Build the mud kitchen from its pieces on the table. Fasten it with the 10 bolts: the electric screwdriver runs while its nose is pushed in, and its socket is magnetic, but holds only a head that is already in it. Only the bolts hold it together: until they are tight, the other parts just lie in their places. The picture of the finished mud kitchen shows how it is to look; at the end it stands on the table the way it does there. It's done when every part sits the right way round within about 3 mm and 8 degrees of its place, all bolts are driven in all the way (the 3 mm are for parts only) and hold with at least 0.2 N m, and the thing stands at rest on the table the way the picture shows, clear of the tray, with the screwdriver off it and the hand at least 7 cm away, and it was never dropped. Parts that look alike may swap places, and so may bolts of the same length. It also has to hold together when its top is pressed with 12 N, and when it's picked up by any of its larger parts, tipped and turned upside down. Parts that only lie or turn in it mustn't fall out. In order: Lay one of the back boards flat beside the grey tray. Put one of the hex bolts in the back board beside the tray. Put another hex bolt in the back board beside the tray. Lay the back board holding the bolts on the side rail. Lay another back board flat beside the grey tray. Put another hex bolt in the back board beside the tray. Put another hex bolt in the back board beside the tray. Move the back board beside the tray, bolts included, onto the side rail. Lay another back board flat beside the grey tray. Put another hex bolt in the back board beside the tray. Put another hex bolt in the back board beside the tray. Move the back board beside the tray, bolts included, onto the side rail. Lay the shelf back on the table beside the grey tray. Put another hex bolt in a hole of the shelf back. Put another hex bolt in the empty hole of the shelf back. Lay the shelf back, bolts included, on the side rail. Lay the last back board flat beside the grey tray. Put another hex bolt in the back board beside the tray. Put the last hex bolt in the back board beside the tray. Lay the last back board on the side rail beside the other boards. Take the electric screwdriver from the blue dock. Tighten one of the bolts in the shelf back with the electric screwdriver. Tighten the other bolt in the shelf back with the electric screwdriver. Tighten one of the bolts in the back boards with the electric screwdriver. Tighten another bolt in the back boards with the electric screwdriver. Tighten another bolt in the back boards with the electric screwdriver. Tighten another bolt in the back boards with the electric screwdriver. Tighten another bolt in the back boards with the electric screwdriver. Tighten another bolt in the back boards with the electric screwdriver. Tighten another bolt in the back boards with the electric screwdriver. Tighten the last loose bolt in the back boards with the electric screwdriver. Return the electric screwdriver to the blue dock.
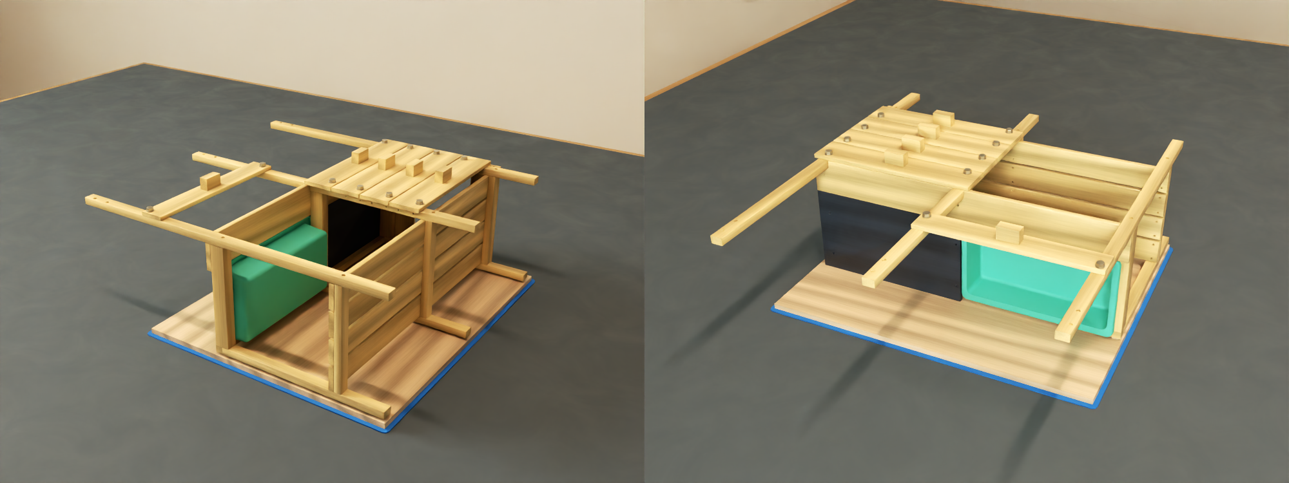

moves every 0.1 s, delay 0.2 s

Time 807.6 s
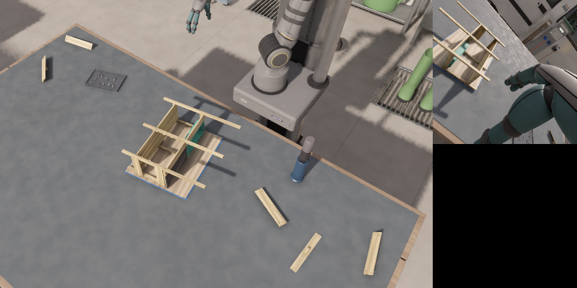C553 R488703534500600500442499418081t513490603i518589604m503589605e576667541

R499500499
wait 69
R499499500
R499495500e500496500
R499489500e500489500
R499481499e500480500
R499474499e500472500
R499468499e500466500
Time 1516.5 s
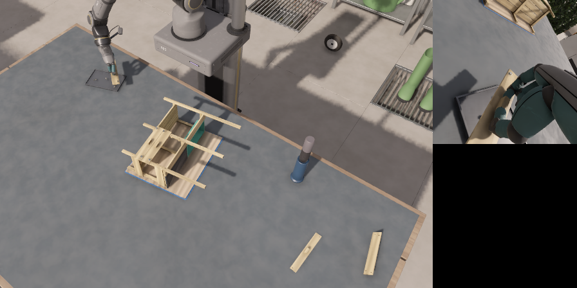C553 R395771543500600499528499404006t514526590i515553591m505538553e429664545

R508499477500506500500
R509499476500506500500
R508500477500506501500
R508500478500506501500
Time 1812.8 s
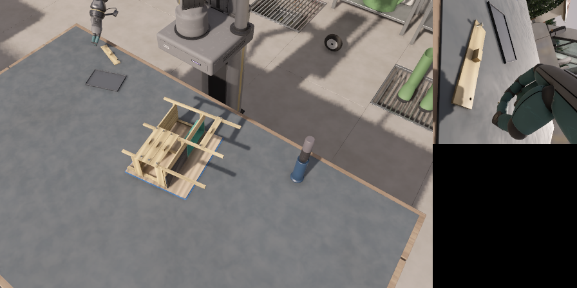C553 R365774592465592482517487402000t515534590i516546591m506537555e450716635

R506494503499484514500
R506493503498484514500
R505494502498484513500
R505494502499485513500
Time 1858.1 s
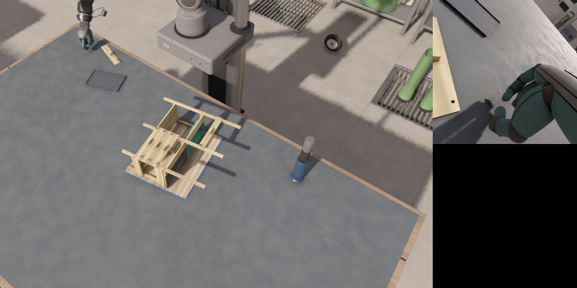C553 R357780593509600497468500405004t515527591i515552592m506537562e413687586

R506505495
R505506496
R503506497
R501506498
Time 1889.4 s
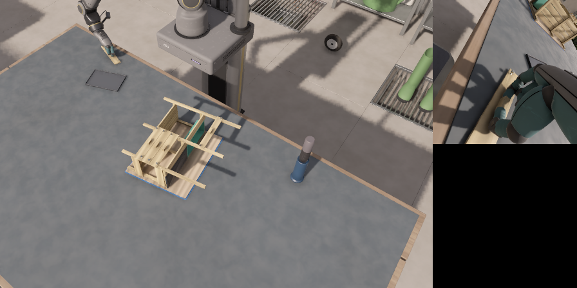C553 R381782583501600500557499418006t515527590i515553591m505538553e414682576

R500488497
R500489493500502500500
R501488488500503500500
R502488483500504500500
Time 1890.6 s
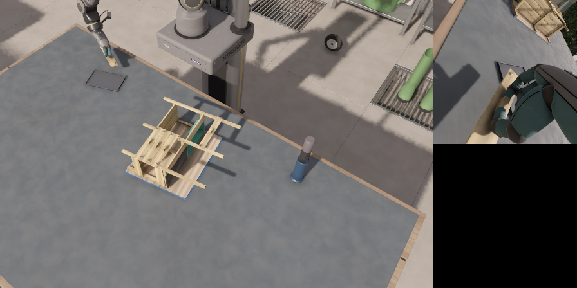C553 R384772569500600500547500412006t515527590i515553591m505538553e419670568

R504498478500505500500
R504498478500505500500
R505499478500505500500
R507498477500505500500t501505498
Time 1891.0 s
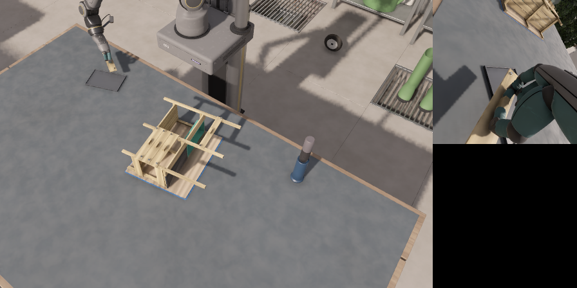C553 R386771561501600499540499409006t515527590i515553591m505538553e421667565

R508499477500505500500
R507500477500506500500
R507501478500506500500
R506501478500506500500
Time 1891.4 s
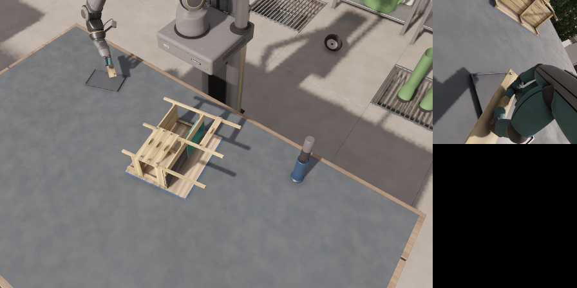C553 R389771553500600500534499406006t515527590i515553591m505538553e424664562

R507500478499505500500
R507500478499505500500
R507501478500505500500
R507501478500506500500
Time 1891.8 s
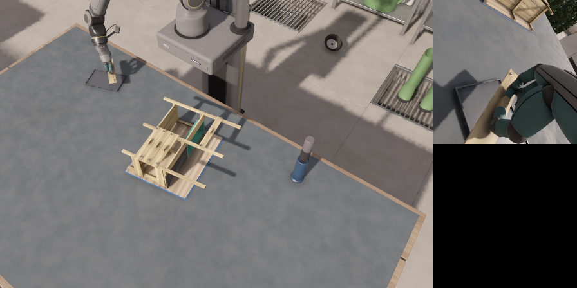C553 R392771545501600499527499404006t515527590i515553591m505538553e426662560

R507501478500506500500
R507500478500505500500
R507499478500505501500
R508498478500505500500
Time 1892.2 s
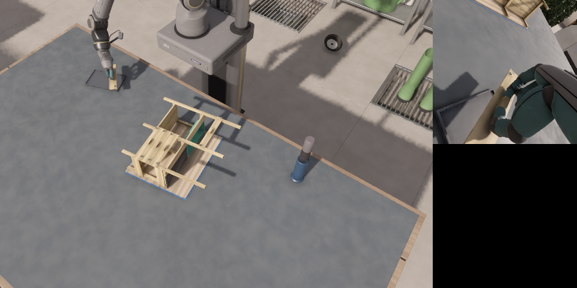C553 R394772538501600499521499402006t515527590i515553591m505538553e429660557

R508498478500506500500
R508499478500506500500
R508498477499506501500
R508498478499505500500
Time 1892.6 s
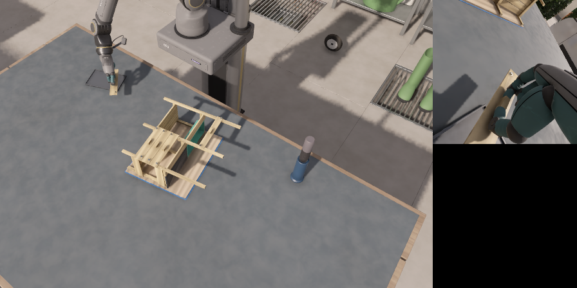C553 R397771529500600499513499401006t515527590i515553591m505538553e431658555

R508497478499505500500
R507498479500505500500
R507499479500505500500
R507499478500505500500
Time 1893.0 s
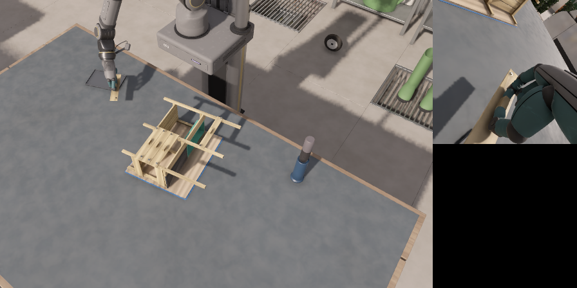C553 R401771521500600499507499400006t515527590i515553591m505538553e434656553

R508499479500506500500e505497498
R508499480500506501500t500505498
R508498481500506501500
R508497480500505501500
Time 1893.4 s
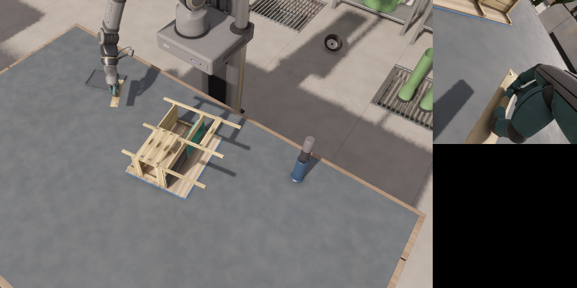C553 R403770514500600499501499400006t515527590i515553591m505538553e436655551

R508497479499505500500
R508497480499505500500
R508497480499505500500
R507496479500505500500
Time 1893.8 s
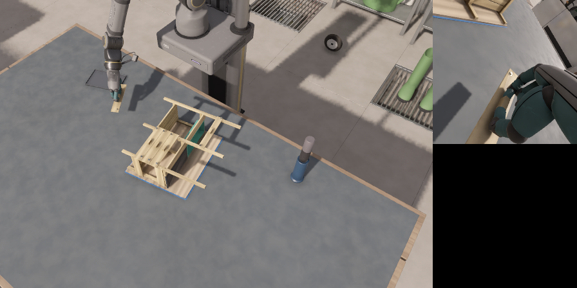C553 R407770506499600499493499400006t515527590i515553591m505538553e439654550

R507495478500505500500
R507494478500505500500
R507494478500505501500
R507494477500505501500
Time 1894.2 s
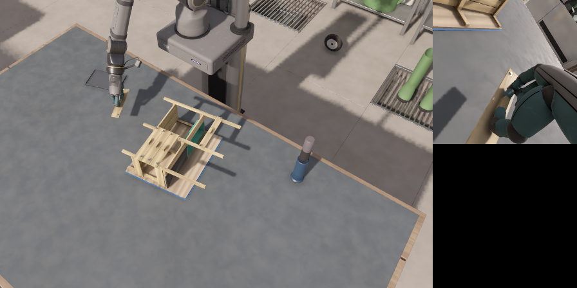C553 R410768498499600499486498401006t515527590i515553591m505538553e441654547

R507494476499505500500
R508494475499506500500
R508493476499506500500
R508492476500505500500
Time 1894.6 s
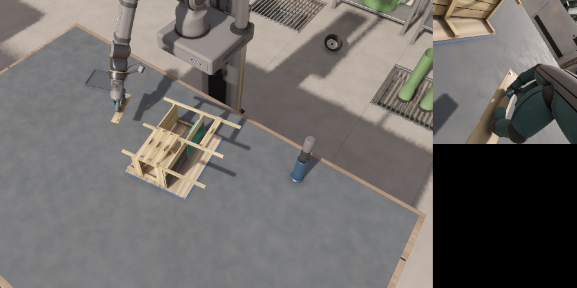C553 R413766489499600498480498402006t515527590i515553591m505538553e444653545

R507491477500505500500
R508491479500505500500i500496499
R508490480499505501500
R507489480499505501500
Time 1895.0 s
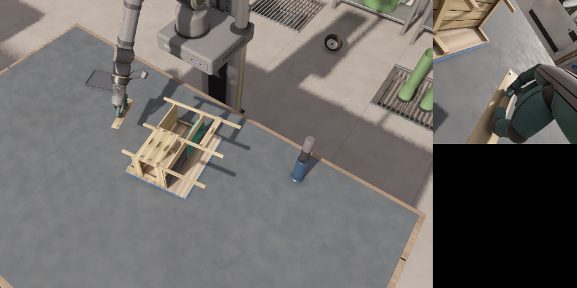C553 R416764482499600498474498404006t515527590i515553591m505538553e447653542

R507489480499505500500i501495498
R506488480500504500500
R506488481500504500500
R505488481500504500500
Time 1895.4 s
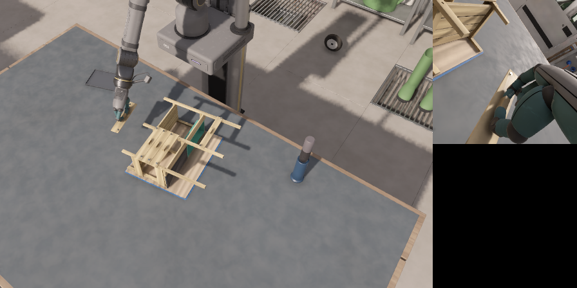C553 R419760473498600498467497406006t515527590i515553591m505538553e452652540

R505488482500504500500
R505486483500503500500
R505484484500503501500
R505483484500503501500
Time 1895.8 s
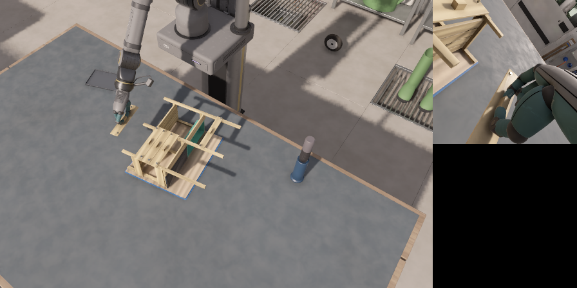C553 R422756467498600498462497407006t515527590i515553591m505538553e454652539

R506482484500503501500
R508482484
R509484485500502500500
R512486485
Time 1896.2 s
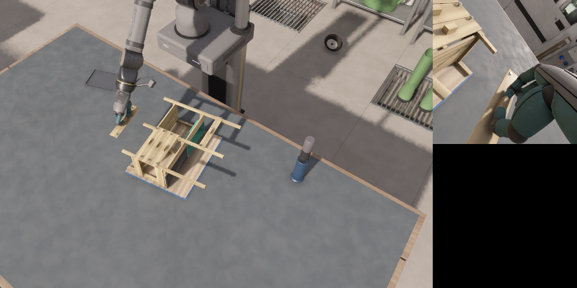C553 R424749461497600498459497409006t515527590i515553591m505538553e457651539

R514488485
R516488485500501500500
R516489485
R517491486500501499500
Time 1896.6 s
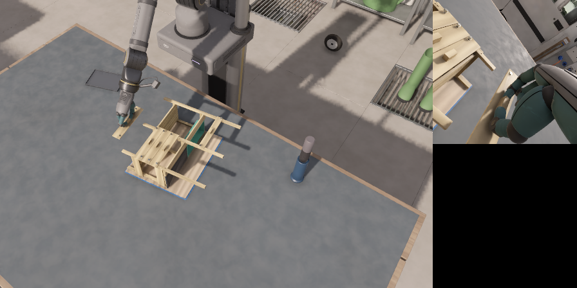C553 R429744455497600499458497409006t515527590i515553591m505538553e459650539

R517493487
R518496487
R516497489500500499500
R509499494
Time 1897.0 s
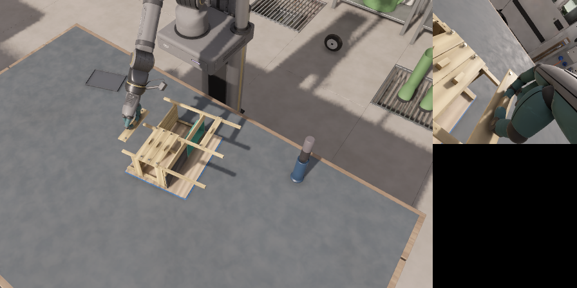C553 R436741450498600499457498410006t515527590i515553591m505538553e462650537

hold
hold
R499499500
hold
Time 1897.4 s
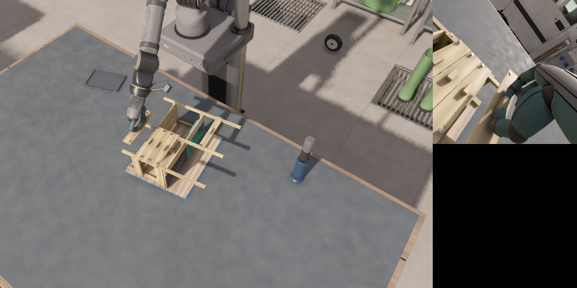C553 R439741448498600499456498410006t515527590i515553591m505538553e463651536

R502499498
R508499494
R515499490
R519499488
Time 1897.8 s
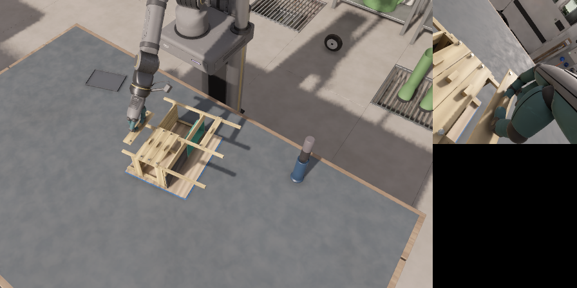C553 R440741447498600499456498410006t515527590i515553591m505538553e463651536

R519499488500500499500
R519500489
R520500489
R520500489
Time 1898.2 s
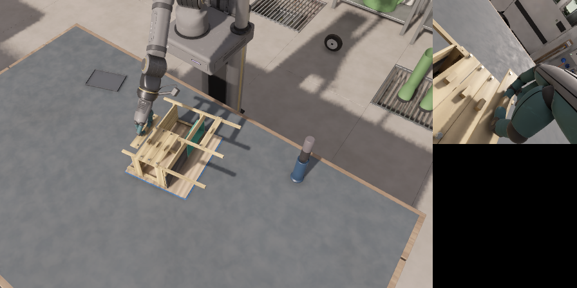C553 R447741443499600499456499410006t515527590i515553591m505538553e466652534

R520500489
R520501489500500499500e505506493
R520502489
R519504489
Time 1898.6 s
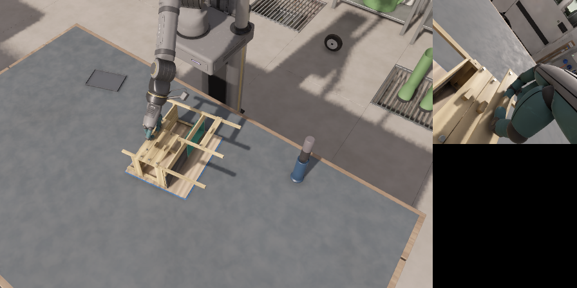C553 R454741439499600499456499410006t515527590i515553591m505538553e470654531

R520505488
R520508489
R517509491t501505498
R513510494500501500500
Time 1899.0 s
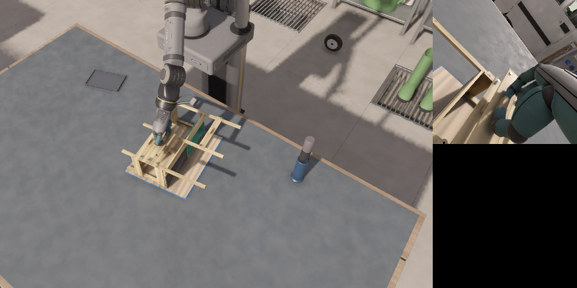C553 R462743435500600499456499410006t515527590i515553591m505538553e472657528

R508510496
R504509497
R501506498
R499503499
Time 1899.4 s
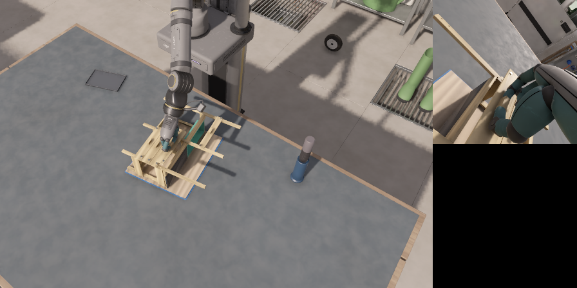C553 R467747433500600500456500410006t515527590i515553591m505538553e475660525

hold
hold
hold
hold
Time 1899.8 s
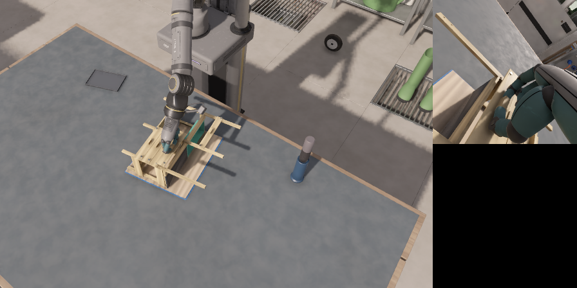C553 R467748432500600500456500410006t515527590i515553591m505538553e476662524

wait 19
R500501500
R501504498t500505498
R501506496500499500500
R501507496
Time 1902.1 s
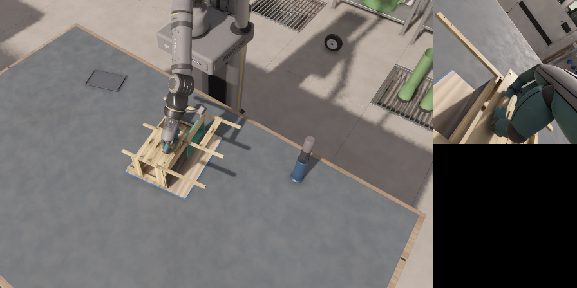C553 R467748432500600500456500410006t515527590i515553591m505538553e476662524

R500505497
R500502498500500499500
hold
hold
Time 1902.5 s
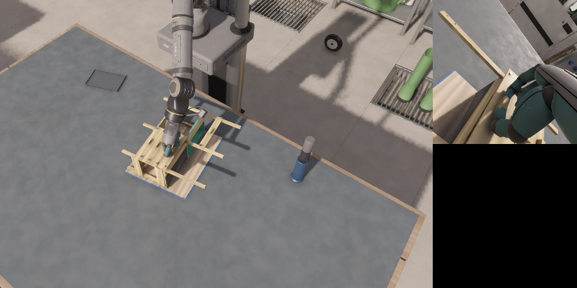C553 R468751430500600500456500410006t514527590i515553591m505538553e476664522

hold
hold
hold
hold
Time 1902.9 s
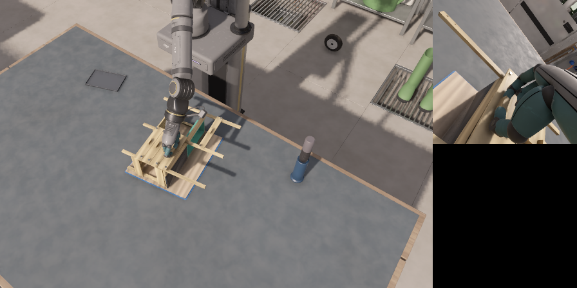C553 R468751430501600500456500410006t514527590i515553591m505538553e476664522

hold
hold
hold
R499500501
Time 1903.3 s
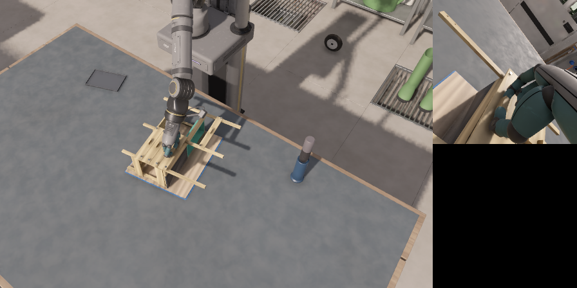C553 R468751430501600500456500410006t514527590i515553591m505538553e476664522

R499501501
R499501501499501501500
R500501501
R500501500499501501500
R500502500t501505498
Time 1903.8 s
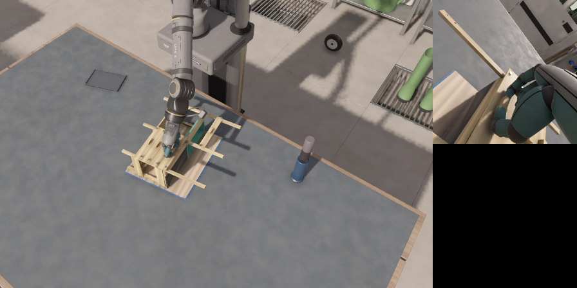C553 R468751430500600500456500410006t514527590i515553591m505538553e476664522

R499502501
hold
R499501501
hold
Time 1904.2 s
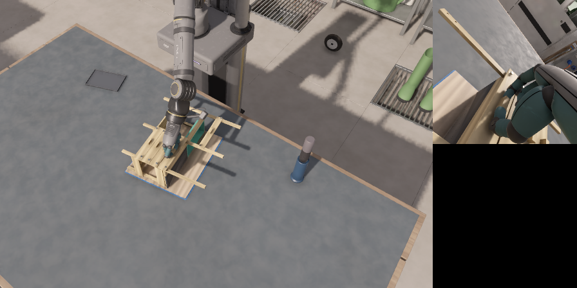C553 R468752431499600499455499411006t515527590i515553591m505538553e477665522

hold
hold
R499499501
hold
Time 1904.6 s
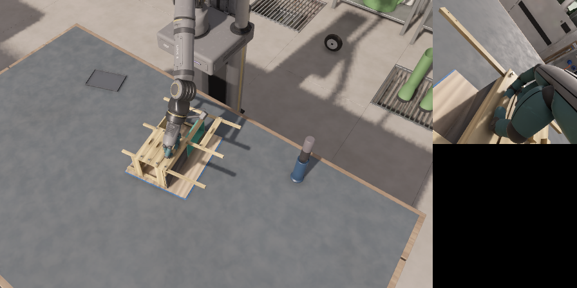C553 R468753431499600499455499411006t515527590i515553591m505538553e477665522

R498499501
R497499501
R497500502
R497500502
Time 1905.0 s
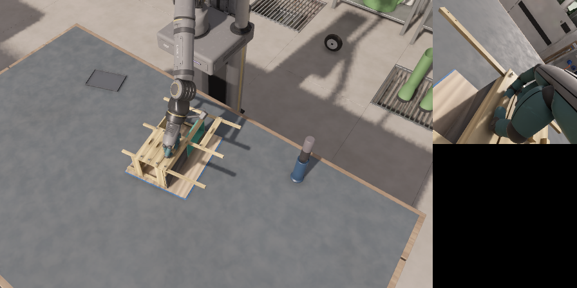C553 R468752431499600499455499411006t515527590i515553591m505538553e477665522

hold
R498499501
R498499501
R498499501
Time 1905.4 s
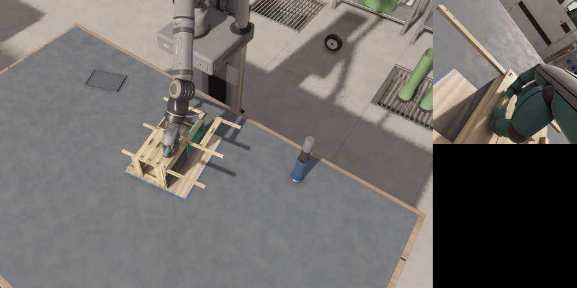C553 R467753431499600499455498411006t515527590i515553591m505538553e477665522

Ri501495498
hold
hold
hold
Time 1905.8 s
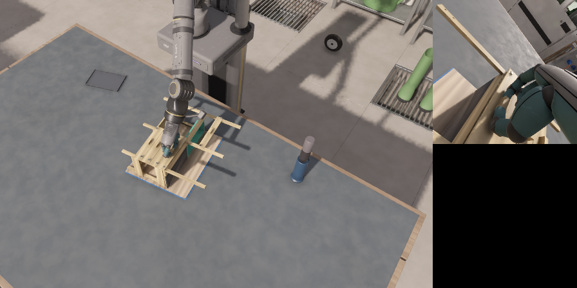C553 R467753431499600499455499411005t515527590i515553591m505538553e477664522

hold
Rt500505498
hold
hold
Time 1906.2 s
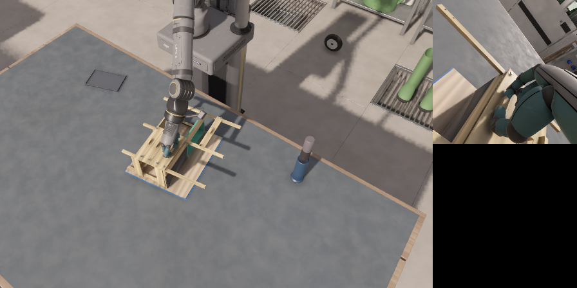C553 R467753431499600499455499411005t515527590i515552591m505538553e477664522

hold
hold
hold
R499500502
